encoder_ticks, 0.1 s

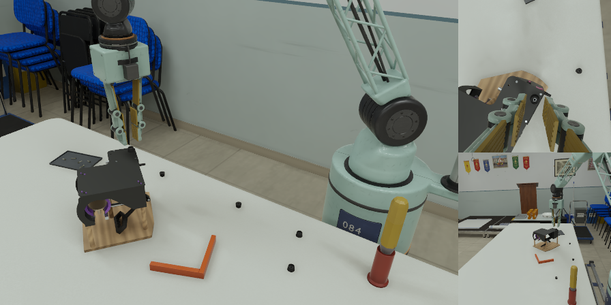R joints 53 27 104 0 49 -127, 464 -578 983, 1 0 -100, -96 28 -1, 30. Torso joints 6. Base. Camera 1096 162 1461, -73 -48 -49, -56 83 2
2653,2353,3228,2052,2604,601,30,6,0,0,2048

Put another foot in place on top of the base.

2654,2354,3222,2052,2610,600,30,6,0,0,2048
